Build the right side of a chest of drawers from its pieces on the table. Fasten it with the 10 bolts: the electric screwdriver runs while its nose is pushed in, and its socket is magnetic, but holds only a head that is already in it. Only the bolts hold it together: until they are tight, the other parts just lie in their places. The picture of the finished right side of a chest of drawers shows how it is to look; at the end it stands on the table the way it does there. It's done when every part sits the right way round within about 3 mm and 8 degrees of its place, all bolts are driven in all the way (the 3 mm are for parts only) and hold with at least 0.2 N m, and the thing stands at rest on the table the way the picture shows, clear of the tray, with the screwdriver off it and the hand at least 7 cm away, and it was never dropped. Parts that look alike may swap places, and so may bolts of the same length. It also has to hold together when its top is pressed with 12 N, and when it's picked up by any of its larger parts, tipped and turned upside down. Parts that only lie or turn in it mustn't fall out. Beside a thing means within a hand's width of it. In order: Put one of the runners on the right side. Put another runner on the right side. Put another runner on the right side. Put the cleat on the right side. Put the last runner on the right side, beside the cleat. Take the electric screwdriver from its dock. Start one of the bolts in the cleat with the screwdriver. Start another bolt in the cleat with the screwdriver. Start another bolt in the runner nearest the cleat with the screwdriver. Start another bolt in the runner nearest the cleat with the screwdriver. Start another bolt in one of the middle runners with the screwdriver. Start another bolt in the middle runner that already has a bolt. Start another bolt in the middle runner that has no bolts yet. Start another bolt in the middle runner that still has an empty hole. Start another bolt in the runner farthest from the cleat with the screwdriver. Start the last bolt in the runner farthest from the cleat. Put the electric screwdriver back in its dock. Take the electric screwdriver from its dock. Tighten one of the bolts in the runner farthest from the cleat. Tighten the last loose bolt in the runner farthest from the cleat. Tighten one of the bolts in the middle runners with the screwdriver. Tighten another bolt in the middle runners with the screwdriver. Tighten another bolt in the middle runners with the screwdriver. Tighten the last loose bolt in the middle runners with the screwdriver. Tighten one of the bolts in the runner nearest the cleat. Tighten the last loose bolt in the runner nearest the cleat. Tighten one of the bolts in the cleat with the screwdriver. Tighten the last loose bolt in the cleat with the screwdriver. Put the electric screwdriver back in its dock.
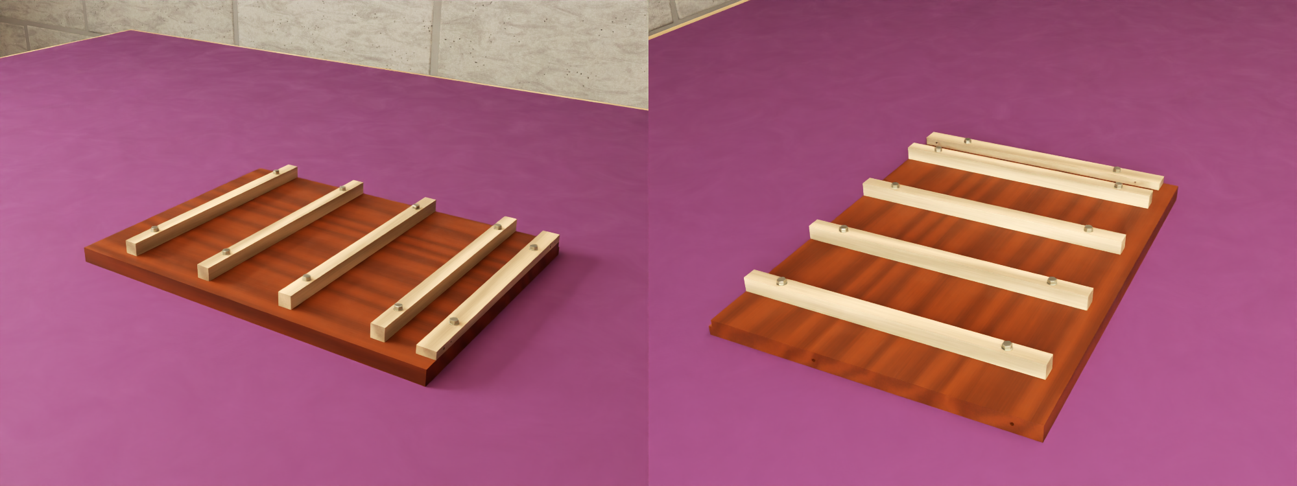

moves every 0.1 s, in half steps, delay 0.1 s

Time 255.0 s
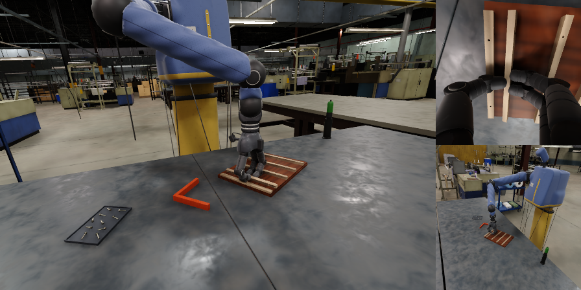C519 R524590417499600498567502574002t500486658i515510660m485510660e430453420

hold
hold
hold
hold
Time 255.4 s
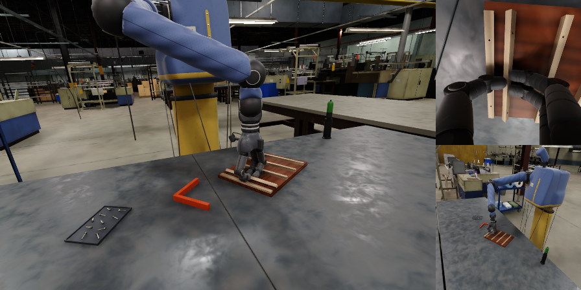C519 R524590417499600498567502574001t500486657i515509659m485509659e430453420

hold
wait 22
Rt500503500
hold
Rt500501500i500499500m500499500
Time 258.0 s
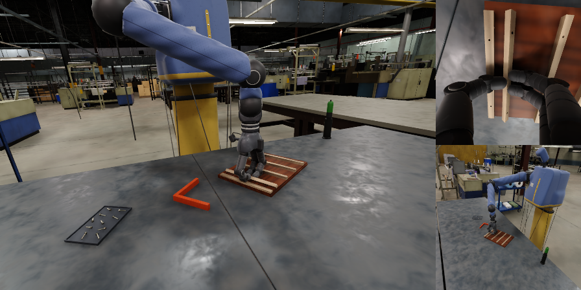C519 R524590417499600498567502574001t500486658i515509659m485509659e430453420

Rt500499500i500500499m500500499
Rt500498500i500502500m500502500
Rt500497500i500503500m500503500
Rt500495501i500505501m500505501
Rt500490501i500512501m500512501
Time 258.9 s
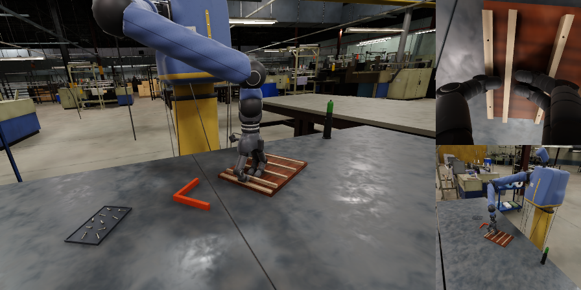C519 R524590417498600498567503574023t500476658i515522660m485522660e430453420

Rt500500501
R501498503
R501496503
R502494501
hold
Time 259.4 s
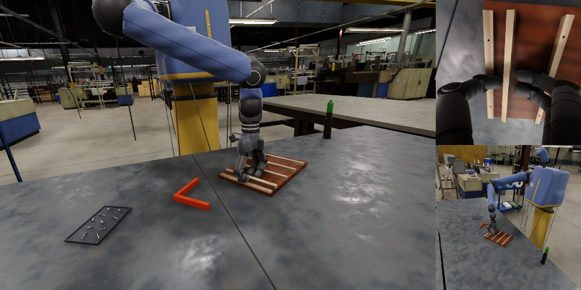C519 R524590418498600498567503574024t500476659i515522660m485522660e430453420

hold
R499496502
hold
hold
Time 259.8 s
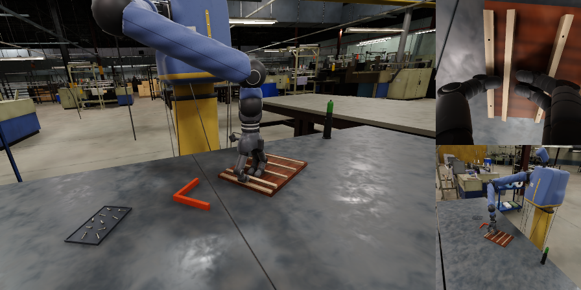C519 R524590417499600498567502574024t500476659i515522660m485522660e430453420

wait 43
Rt500501500i500499500m500499500
R501492503t500502499
R501484503t500503498i500498499m500498499
R500478500502500501500i500498499m500498499
R498476499504500499500t500500501i500499500m500500501
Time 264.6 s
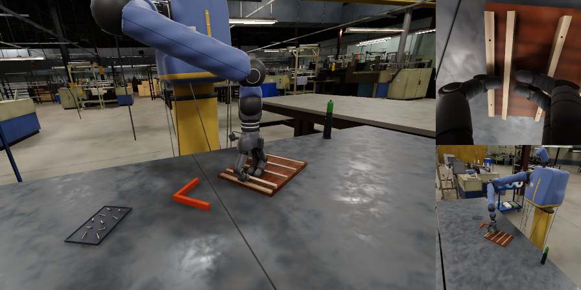C519 R524588417499600498567502574020t500478657i515521659m485521659e429451419

R498488499i500500501m500501501
R498502499503502499500
R499508502
hold
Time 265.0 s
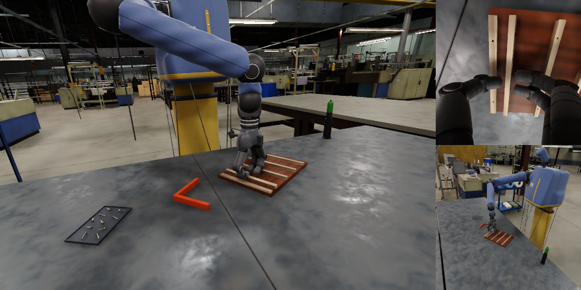C519 R523586417499600500567500574021t500478659i515521660m485521660e428451419

hold
hold
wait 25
R501502503
R503506503
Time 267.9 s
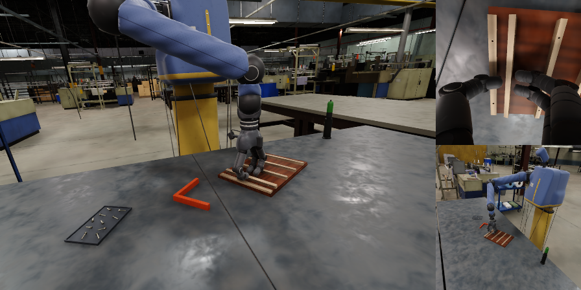C519 R523587417499600501568500574021t500478659i515521660m485521660e428452419

R503508503
R503508503
R501506503
R501502503
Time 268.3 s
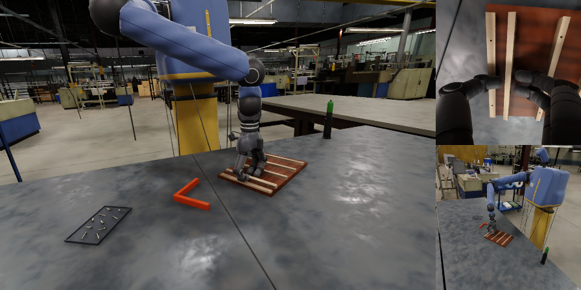C519 R524589417499600501568500574021t500478659i515521660m485521660e428453420

R501496503
Rt500499500
hold
hold
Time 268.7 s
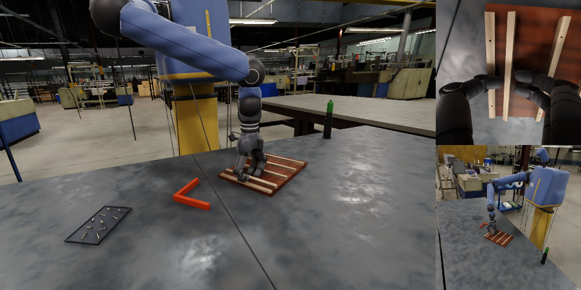C519 R524589417499600501568500574021t500477658i515521660m485521660e428453420

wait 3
R499500502
R499502502
R501502503
R501496503
hold
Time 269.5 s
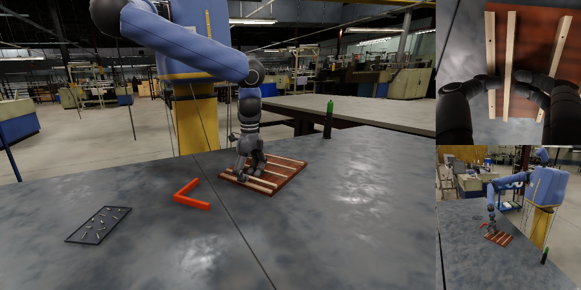C519 R524590417499600501568500574021t500478658i515521660m485521660e428454420

hold
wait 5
R501500503t500503500i500497500m500496500
Rt500505500i500495500m500495500
Ri500495500m500495500
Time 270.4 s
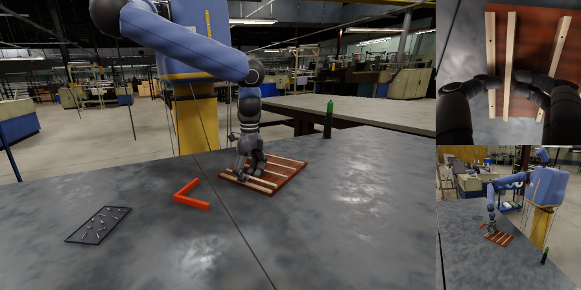C519 R524590417499600501568500574018t500479658i515520660m485520660e428454420

Rt500503501i500495500m500495500
Rt500503501i500495500m500495500
Rt500503500i500495500m500495500
Rt500499500i500495500m500495500
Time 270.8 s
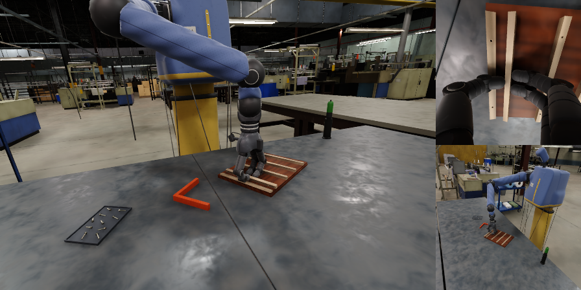C519 R524590417499600501568500574009t500483659i515514660m485514660e428453420

Rt500500499i500499499m500499499
Rt500502498i500499498m500498498
Rt500504498
Ri500498499m500498499
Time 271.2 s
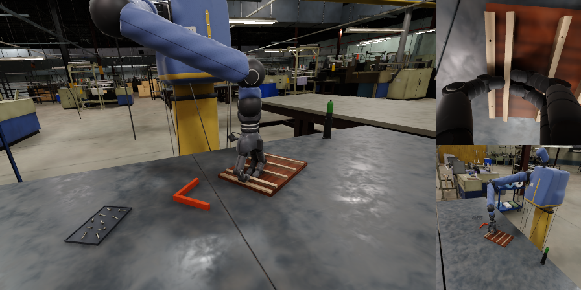C519 R524590417499600501568500574007t500483658i515512660m485512660e428454420

hold
hold
hold
hold
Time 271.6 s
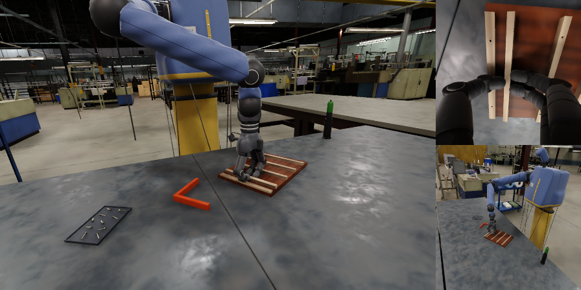C519 R524590417499600501568500574007t500484658i515512660m485512660e428454420

hold
hold
hold
hold
hold
hold
hold
hold
Rm500497498
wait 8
Rt500503500
hold
hold
hold
hold
hold
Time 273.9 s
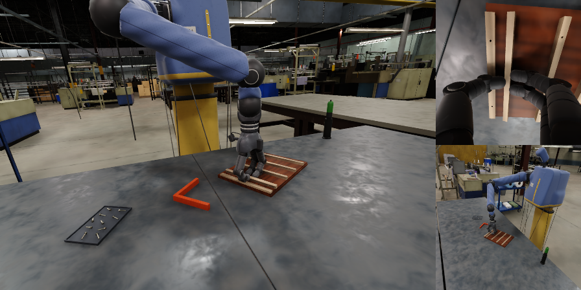C519 R524589417499600501568500574006t500484659i515512660m485513660e428453420

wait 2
R501498503
R501496503
R501494503
R501492503t500503498
R501488503m500498499
R501480504m500498500
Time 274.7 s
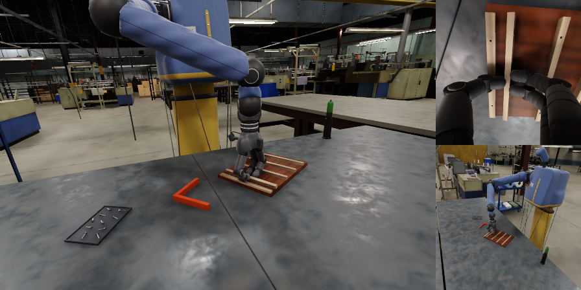C519 R524589417499600501568500574005t500484659i515512660m485512659e428453420

R498466499m500498500
R495450490
R482450472t500502499i500498499
R463464450m500498499
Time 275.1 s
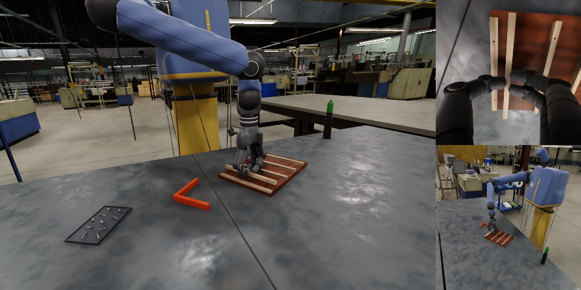C519 R523581416500600500568500574004t500485658i515511660m485511660e425448418

R450486433
R449506430e467492499
R457524442
R470534455
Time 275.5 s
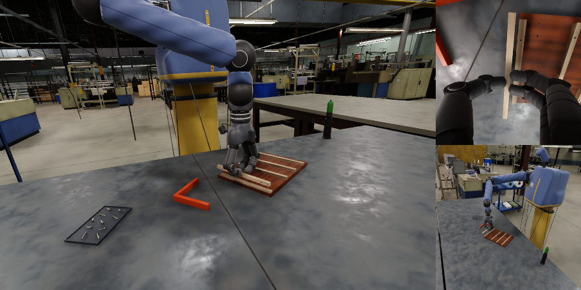C519 R514579404500600501568500574004t500485658i515511660m485511660e418446418

R482540474
R491538488
R498528499
R501520503
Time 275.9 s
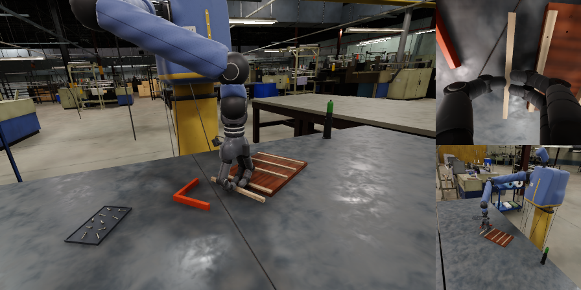C519 R509587397499600501568500574004t500485658i515511660m485511660e417449418

R501510504
hold
hold
hold
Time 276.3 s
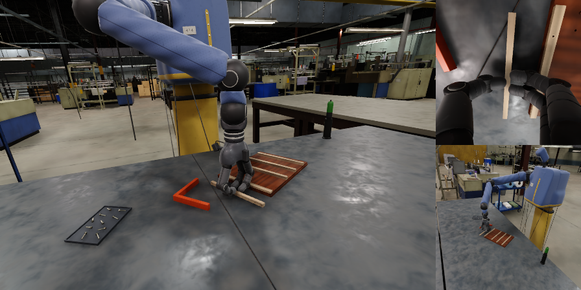C519 R509590397499600501568500574004t500485658i515511660m485511660e418451419

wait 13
Ri500498500
hold
Rt500503499
Rm500497499
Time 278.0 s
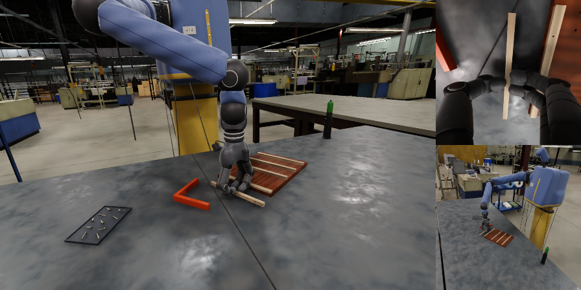C519 R509590397499600501568500574004t500485658i515511660m485511660e418451419

hold
Ri500497499
hold
hold
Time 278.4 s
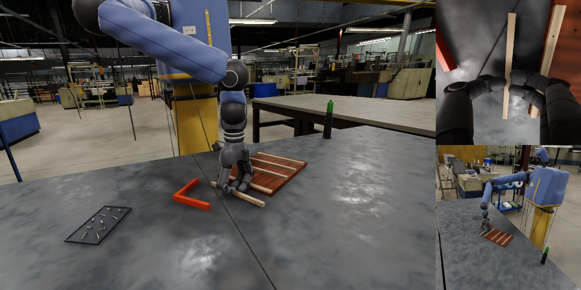C519 R509590397499600501568500574004t500485659i515511660m485511660e418451419

hold
R501500503
R501502503
R501504503
hold
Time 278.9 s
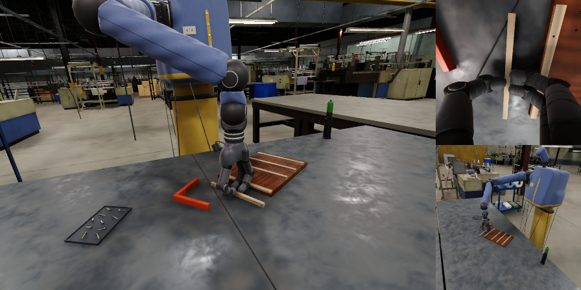C519 R509591397499600501568500574004t500485659i515511660m485511660e418452419

R501500503
R502500501
hold
R501496503
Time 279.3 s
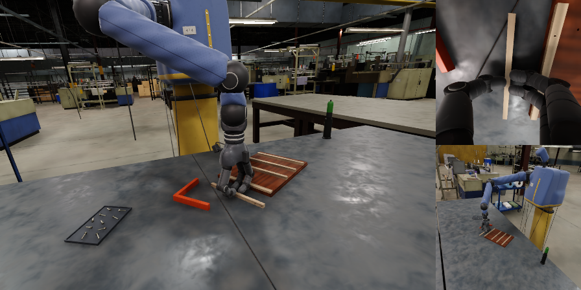C519 R509592397499600501568500574004t500485659i515511660m485511660e418452419

hold
hold
Ri500497498
hold
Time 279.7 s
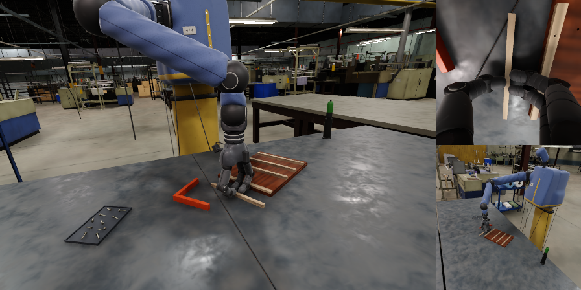C519 R509592397499600501568500574004t500485659i515511660m485511660e418452419

hold
hold
R500498500t500502499i500499499m500499499
Rt500500499i500500501m500500501
Rt500498500i500502500m500502500
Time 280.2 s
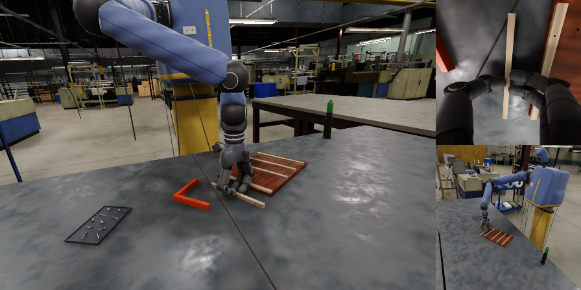C519 R509592397499600501568500574004t500485659i515511660m485511660e418452419

Rt500497500i500503500m500503500
Rt500495501i500505500m500505500
Rt500492500i500510500m500510500
Rt500494500
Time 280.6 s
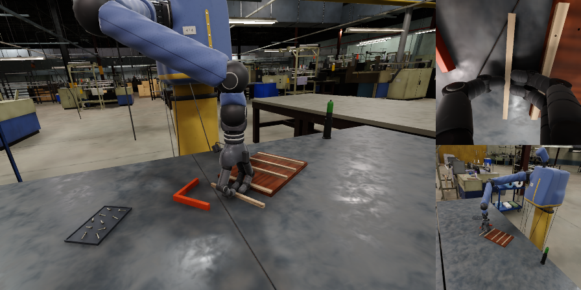C519 R509592397499600501568500574011t500481659i515515661m485515660e418452419

hold
hold
hold
hold
hold
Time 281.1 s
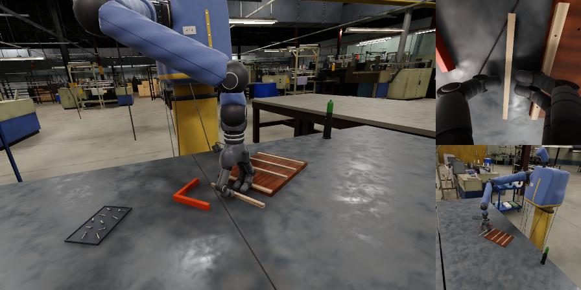C519 R509592397499600501568500574024t500476659i515522661m485522660e418452419

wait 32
R501492503
R501484503
R499482502
R497484501
R497496501
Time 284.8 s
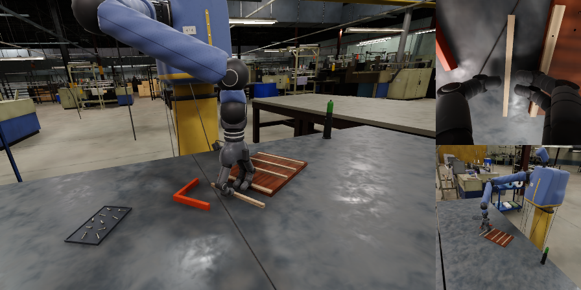C519 R509589397500600501568500574024t500476659i515522661m485522660e417451419

R500506500
R501508503
hold
R501498503
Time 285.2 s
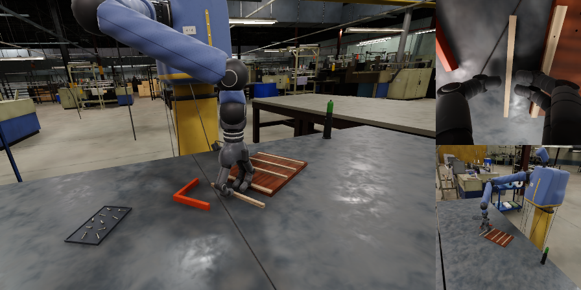C519 R509590397499600501568500574024t500476659i515522661m485522660e417452419

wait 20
R501498503
R501502503
R501506503
R501508503
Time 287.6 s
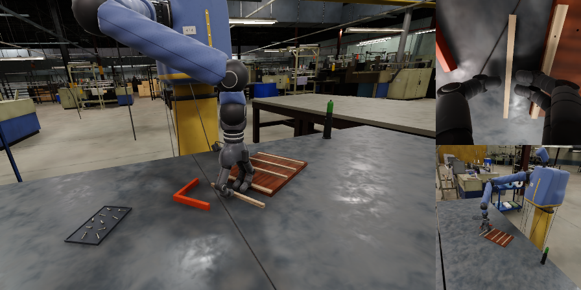C519 R509591397499600501568500574024t500476659i515522661m485522660e418452419

R501508503
R501506503
hold
R501500503
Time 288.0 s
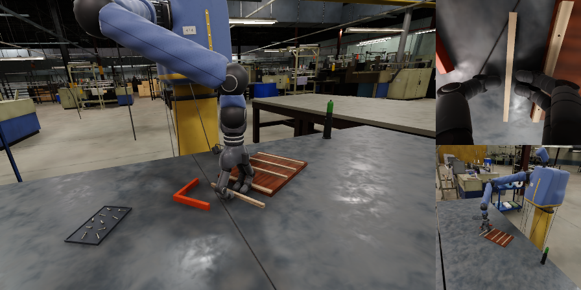C519 R509593397499600501568500574024t500476659i515522661m485522660e418453419

R503500503
R503502503
hold
R501496503
